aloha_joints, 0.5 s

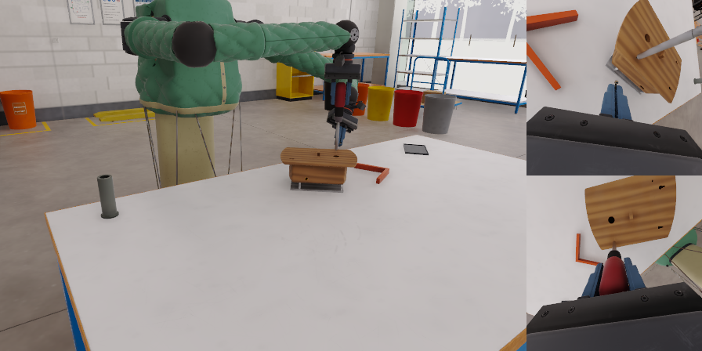R joints 88 7 -86 98 -92 93 -51, 655 232 274, 1 0 -100, -63 -78 0, 35. L joints 8 72 -27 130 -109 44 29, 594 304 106, 42 -55 -72, -35 -83 44, 2. Torso joints 681. Camera 1578 -705 477, -78 53 -34, 56 83 1
[0.147, 1.254, -0.474, 2.270, -1.900, 0.772, 0.508, 0.02, 1.544, 0.123, -1.509, 1.703, -1.604, 1.630, -0.884, 0.32, 0.681]

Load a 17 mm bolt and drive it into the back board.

[0.214, 1.094, -0.569, 2.337, -1.998, 0.658, 0.009, 0.00, 1.540, 0.123, -1.512, 1.706, -1.609, 1.624, -0.882, 0.23, 0.681]
